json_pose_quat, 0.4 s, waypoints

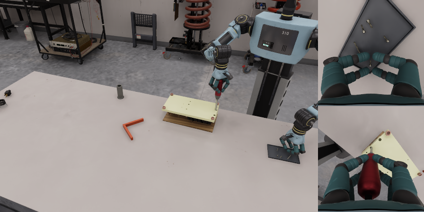R 512 -125 234, -2 4 -100, 91 -42 -4, 7, tips 19 -12 128, 19 10 127, -19 10 128, -19 -12 128. L 478 302 14, 2 -1 -100, -52 -85 0, 4, tips 19 10 109, 19 -10 109, -19 -10 109, -19 10 109. Base. Camera 1567 343 929, -62 -52 -59, -65 76 0
{"right": {"position": [0.512, -0.125, 0.234], "rotation": [0.023, -0.842, -0.540, -0.001], "gripper": 0.007, "thumb": [0.019, -0.012, 0.128], "index": [0.019, 0.010, 0.127], "middle": [-0.019, 0.010, 0.128], "ring": [-0.019, -0.012, 0.128]}, "left": {"position": [0.478, 0.302, 0.014], "rotation": [0.003, 0.962, -0.272, 0.013], "gripper": 0.004, "thumb": [0.019, 0.010, 0.109], "index": [0.019, -0.010, 0.109], "middle": [-0.019, -0.010, 0.109], "ring": [-0.019, 0.010, 0.109]}, "base": [0.000, 0.000, 0.000]}

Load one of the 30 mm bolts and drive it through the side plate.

{"right": {"position": [0.512, -0.125, 0.228], "rotation": [0.020, -0.842, -0.539, -0.006], "gripper": 0.000, "thumb": [0.018, -0.008, 0.126], "index": [0.022, 0.000, 0.123], "middle": [-0.016, 0.002, 0.124], "ring": [-0.016, -0.001, 0.124]}, "left": {"position": [0.477, 0.302, 0.015], "rotation": [0.004, 0.962, -0.274, 0.013], "ring": [-0.019, 0.011, 0.109]}}
